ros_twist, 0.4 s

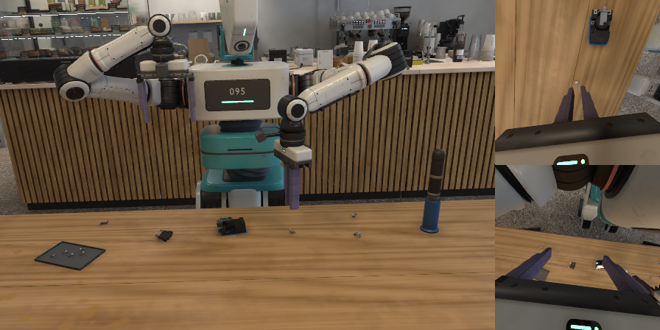R 231 -200 301, 0 0 -100, 0 100 0, 128. L 399 149 93, 0 0 -100, -93 -38 0, 17. Base. Camera 1406 72 552, -94 -4 -33, -3 100 -4

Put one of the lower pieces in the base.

right_twist: {linear: {x: 0.000, y: 0.000, z: 0.000}, angular: {x: 0.00, y: 0.00, z: 0.00}}
right_gripper: {position: 0.128}
left_twist: {linear: {x: -0.005, y: 0.013, z: -0.073}, angular: {x: 0.00, y: -0.01, z: 0.53}}
left_gripper: {position: 0.017}
cmd_vel: {linear: {x: 0.000, y: 0.000}, angular: {z: 0.000}}
